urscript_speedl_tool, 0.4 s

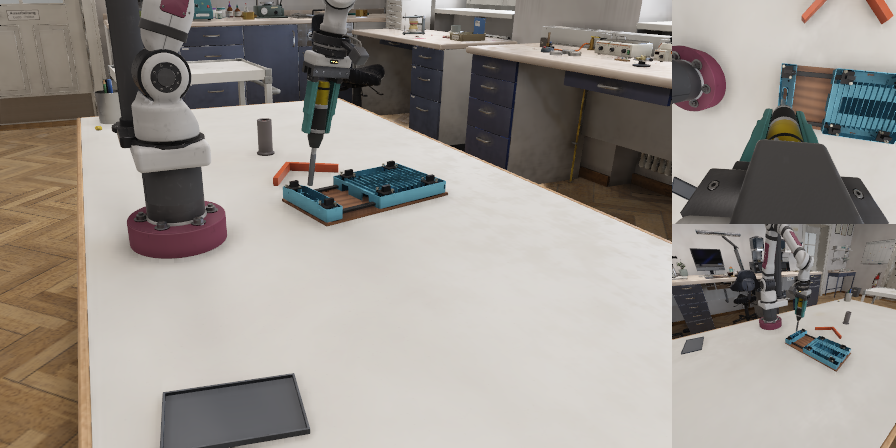R -38 254 1118, -18 98 2, 81 14 56, 33. Camera 1186, 0 38 93, 100 0 0

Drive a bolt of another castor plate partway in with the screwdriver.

speedl(in_tool([-0.085, -0.054, -0.008, -0.32, -0.02, -0.04]), a=5)
rq_move(252)
